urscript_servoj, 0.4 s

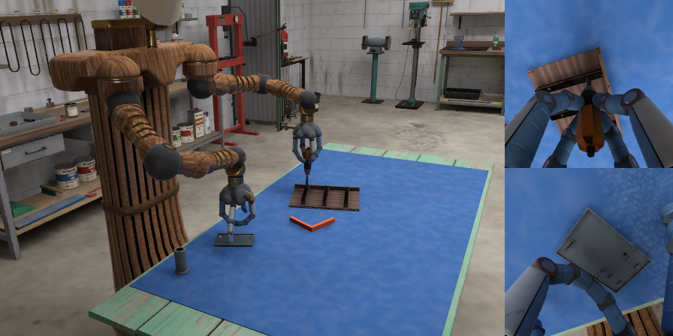R joints 37 80 -115 129 66 -77 -102, 447 -70 52, 0 0 -100, -95 -31 0, 0, tips 0 -6 162, 129 0 170, 0 7 162, -131 0 169. L joints 86 83 -96 124 80 -88 -7, 508 457 175, 2 -1 -100, -71 70 -2, 24, tips 0 21 179, 19 -3 177, -6 -23 179, -24 3 179. Torso joints 314. Base. Camera 1338 -1448 866, -48 81 -33, 87 50 -3
servoj([0.6434, 1.4044, -2.0012, 2.2511, 1.1595, -1.3507, -1.7716]) # right
rq_move(255) # right
set_thumb([0.000, -0.006, 0.162]) # right
set_index([0.129, 0.000, 0.170]) # right
set_middle([0.000, 0.007, 0.162]) # right
set_ring([-0.131, 0.000, 0.169]) # right
servoj([1.5084, 1.4443, -1.6734, 2.1646, 1.4029, -1.5322, -0.1172]) # left
rq_move(223) # left
set_thumb([0.000, 0.021, 0.179]) # left
set_index([0.019, -0.003, 0.177]) # left
set_middle([-0.006, -0.023, 0.179]) # left
set_ring([-0.024, 0.003, 0.179]) # left
set_torso([0.314])
set_base([0.000, 0.000, 0.0000])

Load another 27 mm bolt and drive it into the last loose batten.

servoj([0.6428, 1.4045, -2.0004, 2.2508, 1.1605, -1.3511, -1.7717]) # right
set_thumb([0.000, -0.005, 0.160]) # right
set_middle([0.000, 0.004, 0.159]) # right
set_ring([-0.136, 0.000, 0.166]) # right
servoj([1.5095, 1.4384, -1.6814, 2.1637, 1.3963, -1.5269, -0.1263]) # left
rq_move(243) # left
set_thumb([0.002, -0.005, 0.163]) # left
set_index([-0.007, 0.003, 0.160]) # left
set_middle([0.002, 0.015, 0.153]) # left
set_ring([0.009, -0.003, 0.159]) # left
set_base([0.000, 0.000, 0.0002])
